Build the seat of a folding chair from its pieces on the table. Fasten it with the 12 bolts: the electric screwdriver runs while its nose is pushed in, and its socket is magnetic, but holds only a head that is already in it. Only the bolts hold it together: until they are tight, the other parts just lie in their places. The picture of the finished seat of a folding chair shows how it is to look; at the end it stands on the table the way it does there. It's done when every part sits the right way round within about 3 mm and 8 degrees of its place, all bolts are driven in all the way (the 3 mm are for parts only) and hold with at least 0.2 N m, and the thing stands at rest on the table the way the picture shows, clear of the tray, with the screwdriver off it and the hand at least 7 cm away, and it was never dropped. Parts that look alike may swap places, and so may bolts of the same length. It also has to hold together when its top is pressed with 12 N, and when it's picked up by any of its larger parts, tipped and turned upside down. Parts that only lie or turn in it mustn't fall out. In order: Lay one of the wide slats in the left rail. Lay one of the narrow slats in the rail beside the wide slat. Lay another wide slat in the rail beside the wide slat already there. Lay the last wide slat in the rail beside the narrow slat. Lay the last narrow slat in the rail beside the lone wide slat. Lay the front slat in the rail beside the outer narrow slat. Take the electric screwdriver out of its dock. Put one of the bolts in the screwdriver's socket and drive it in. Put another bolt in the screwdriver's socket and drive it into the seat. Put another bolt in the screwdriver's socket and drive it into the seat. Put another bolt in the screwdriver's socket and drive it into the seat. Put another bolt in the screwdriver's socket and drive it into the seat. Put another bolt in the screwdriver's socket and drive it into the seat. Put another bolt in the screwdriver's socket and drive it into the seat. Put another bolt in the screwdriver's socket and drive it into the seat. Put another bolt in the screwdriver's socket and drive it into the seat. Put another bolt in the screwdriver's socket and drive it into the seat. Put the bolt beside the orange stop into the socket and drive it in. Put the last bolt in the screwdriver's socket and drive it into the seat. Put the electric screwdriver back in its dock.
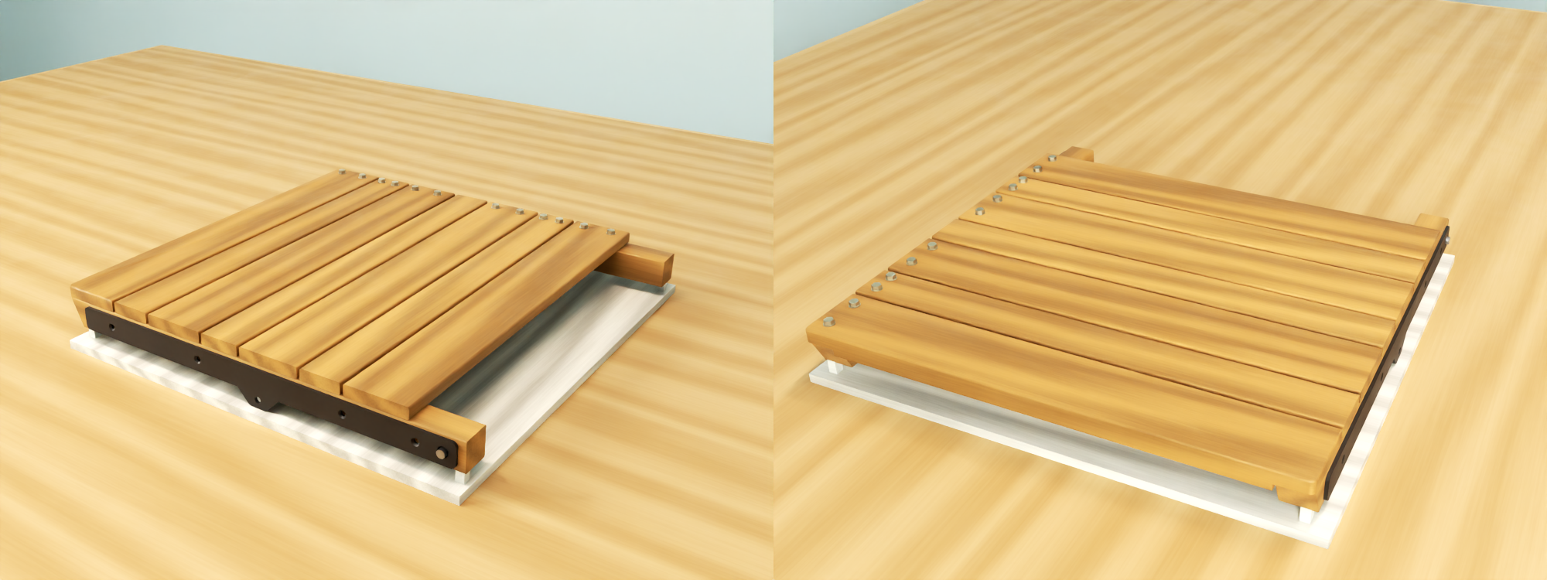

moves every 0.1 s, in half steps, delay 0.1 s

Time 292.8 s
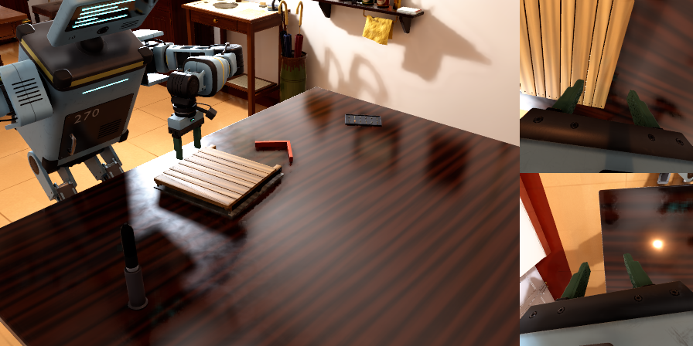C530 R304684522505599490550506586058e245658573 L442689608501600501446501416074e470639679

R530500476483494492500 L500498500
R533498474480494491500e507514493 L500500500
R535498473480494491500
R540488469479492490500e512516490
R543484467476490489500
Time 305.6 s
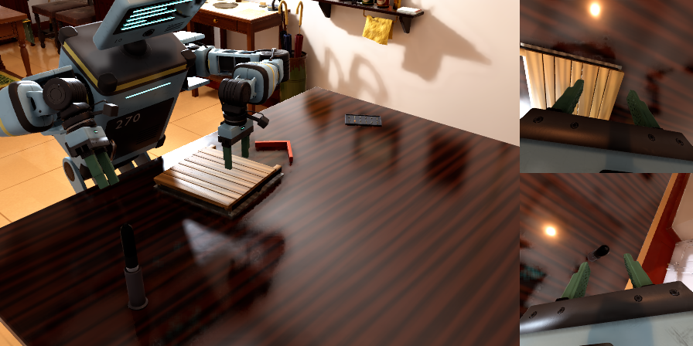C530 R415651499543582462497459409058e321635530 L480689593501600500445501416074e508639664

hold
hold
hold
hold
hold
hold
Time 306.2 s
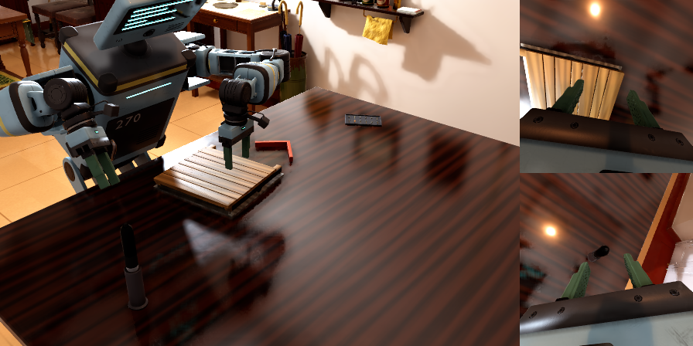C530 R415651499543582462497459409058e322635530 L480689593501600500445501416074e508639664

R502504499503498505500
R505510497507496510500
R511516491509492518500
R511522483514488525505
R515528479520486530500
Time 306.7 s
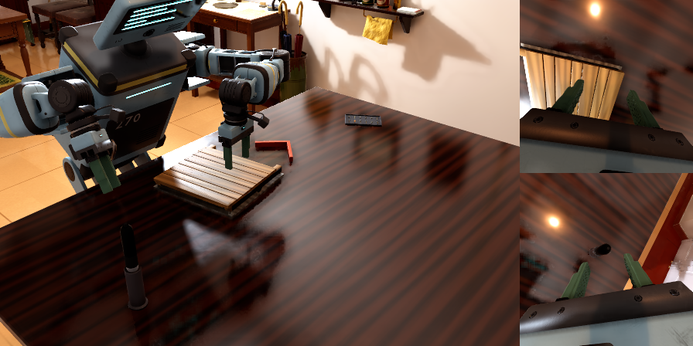C530 R417654497536588468505464407058e326634528 L480689593501600500445501416074e508639664

R516530477523484535500
R518530476523482535497
R516526477522484531500
R513520480519486526500
R509516485517488522500
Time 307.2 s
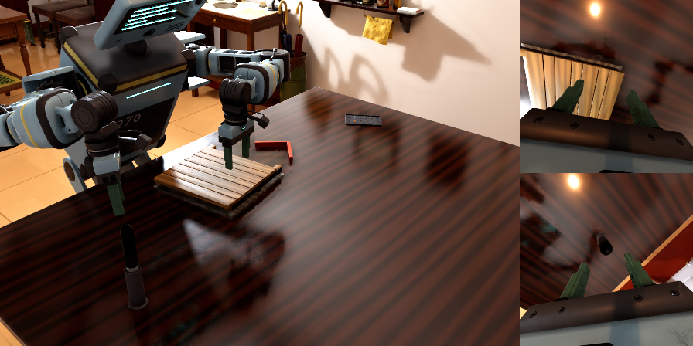C530 R421661491510599492526490404060e347630525 L480689593501600500445501416074e508639664

R506512491511492517500
R506508494505496508500
hold
R500500500
hold
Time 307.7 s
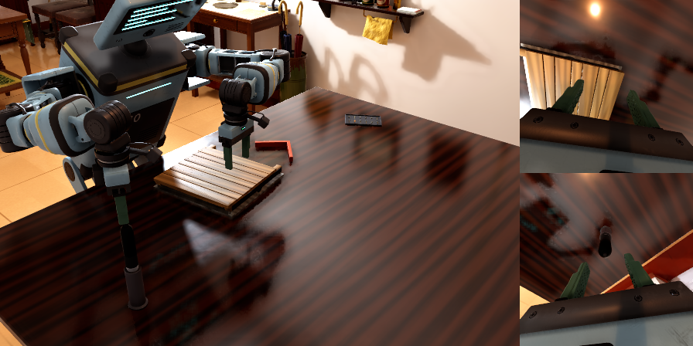C530 R422664489500600500532500405060e358630526 L480689593501600500445501416074e508639664

hold
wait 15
R500502500
R501508502
R502518503
R502534503
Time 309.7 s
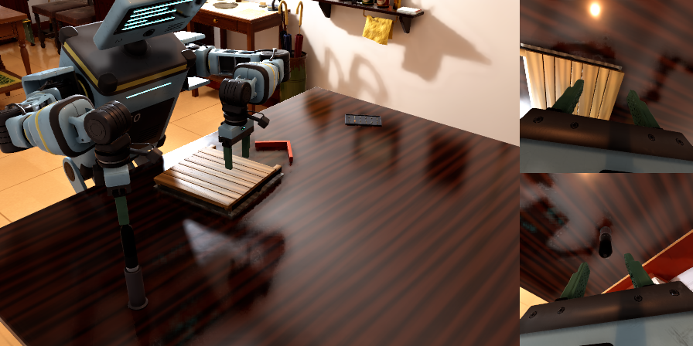C530 R423665490501600500532499405060e358630526 L480689593501600500445501416074e508639664

R501550502
R502562499
R501568502e490522495
R500566500
R497558499
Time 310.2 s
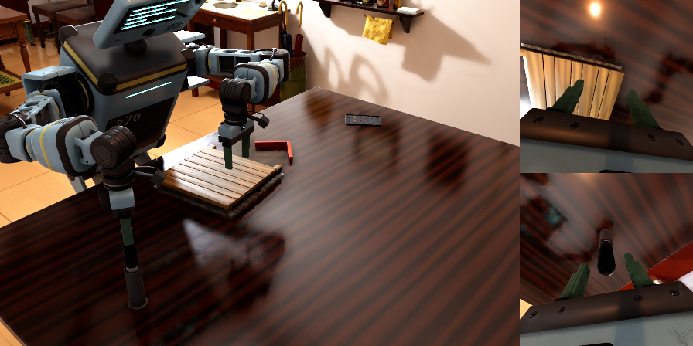C530 R423681490500600500532499405060e355636524 L480689593501600500445501416074e508639664

R497548499
R498532501
R501520502
R501510502
hold
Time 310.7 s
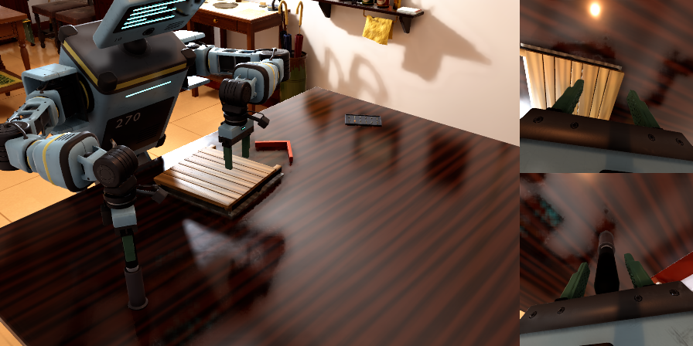C530 R423690490501600500532500405060e354640524 L480689593501600500445501416074e508639664

R500500500
R500500500500500500460
R500500500500500500460
R500500500500500500460
R500500500500500500464
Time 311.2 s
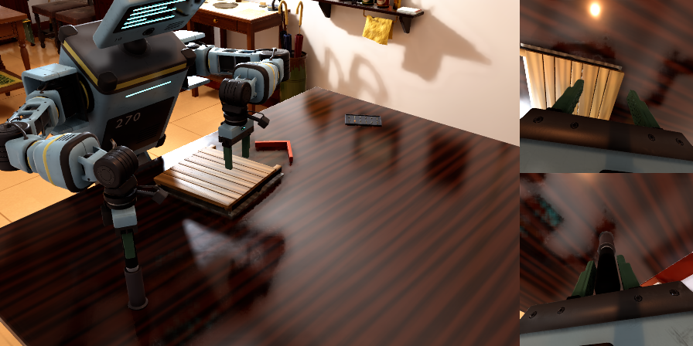C530 R423690490501600499532499405029e354640524 L480689593501600500445501416074e508639664

hold
R500500500
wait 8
R498496501
R498490501
R500478500
R501464502
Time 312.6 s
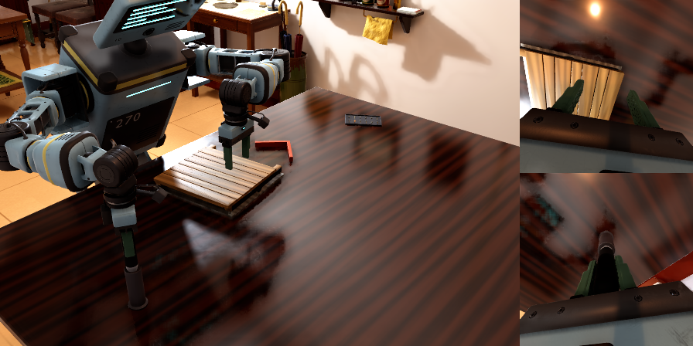C530 R423689490500600500532500405029e354640524 L480689593501600500445501416074e508639664

R501444502
R503430501
R504416502
R505412504
R504416502
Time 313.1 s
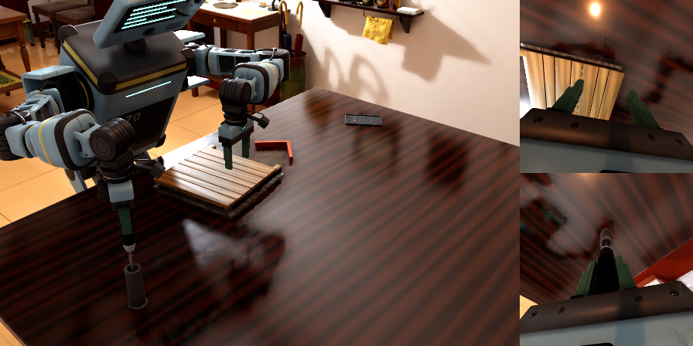C530 R423671490501600500532500405029e356634525 L480689593501600500445501416074e508639664

R502428499
R501450497
R499470498
R499486498
hold
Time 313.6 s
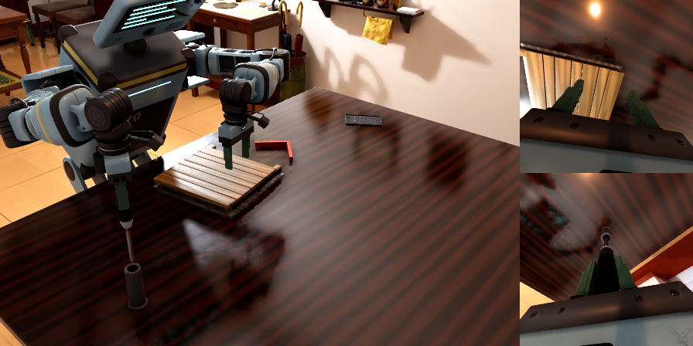C530 R423657490501600500532500405029e360627527 L480689593501600500445501416074e508639664

hold
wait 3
B499502500
B497505499
B496508498
B495510498
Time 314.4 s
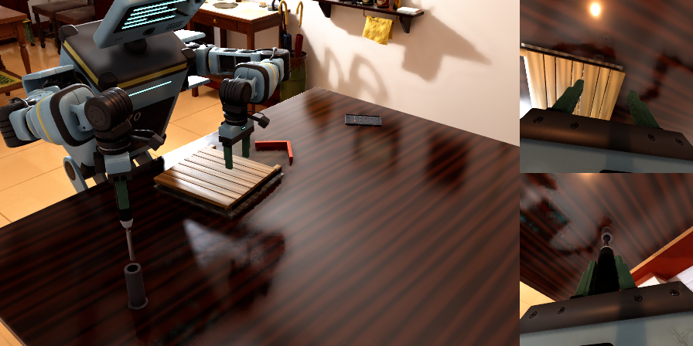C530 R423657491501600500532500405029e361627528 L480689594501600500445501416074e509639665

B494512498
B492515497
B491518497
B490520496
B489522496
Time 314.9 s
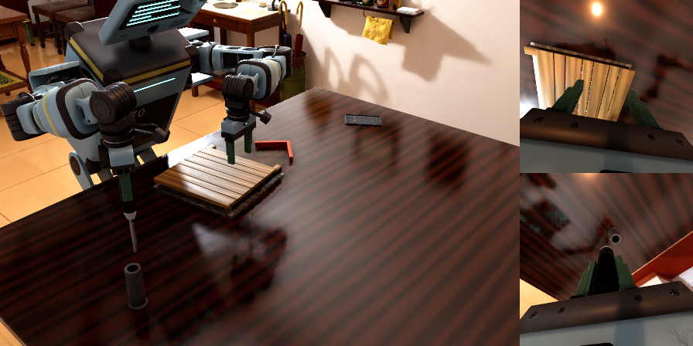C530 R424657499501600500531500405029e361627536 L482689602501600500444501417074e511639672

B488524495
B487526495
B486528495
B485530495
B484532494
